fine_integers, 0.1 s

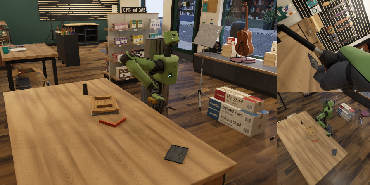R 551 -435 82, 44 -47 -77, 88 6 47, 0, tips 35 64 103, 20 37 69, 6 36 68, -9 33 62. Base. Camera 1722 -1294 750, -81 48 -34, 51 86 1
55125,-43459,8220,17800,16767,1,0,3543,6366,10268,1981,3717,6850,578,3602,6818,-932,3330,6200,0,0,0

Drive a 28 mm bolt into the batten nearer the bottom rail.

55074,-43427,8191,17832,16791,-14,0,3472,6535,10167,2121,4684,5672,529,4351,5862,-1027,4173,5533,-6299,0,0
